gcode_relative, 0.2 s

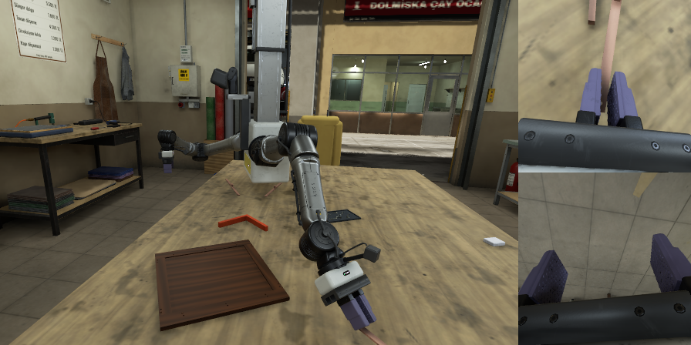R 491 -197 841, 0 0 -100, 0 100 0, 94. L -5 982 812, -31 71 -64, 92 40 0, 12. Base. Camera 292 1432 1235, -18 -95 -25, -98 18 2

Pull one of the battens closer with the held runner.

T2 G91 G1 X-0.5 Y0.8 Z-6.0 A0.0 B0.0 C0.0 S8.8
